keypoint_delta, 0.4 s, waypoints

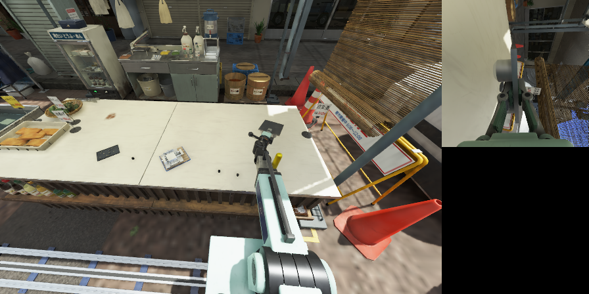R 323 663 732, 47 22 85, 8 -97 21, 7. Base. Head 3 48. Camera 858, 0 75 67, 100 0 0

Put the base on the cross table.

R429518482389500529383514527 B500500500
